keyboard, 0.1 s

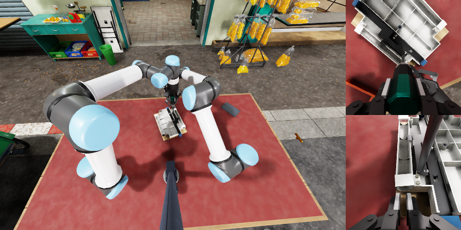R 5 822 645, 29 64 -71, -93 0 -38, 8. L 0 629 581, 1 100 -2, -90 1 44, 33. Camera 852, 0 83 56, 100 0 0

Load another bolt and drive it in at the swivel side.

L> x33
